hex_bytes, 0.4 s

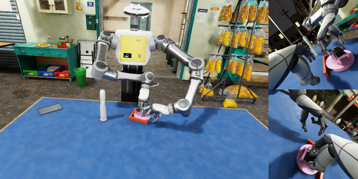R 100 578 895, 1 100 0, -29 1 -96, 29, tips 15 27 134, 26 72 135, 7 72 136, -11 46 62. L 117 561 778, -49 87 10, 85 50 -18, 60, tips 12 -13 134, 26 -89 136, 7 -88 136, -11 -43 71. Base. Camera 628, 2 43 90, 100 -5 0

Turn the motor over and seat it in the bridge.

800800800800800800DC58007F47FE8008008008008008008008008008008008008008008006CB800800800800800800800800800800800800800800800
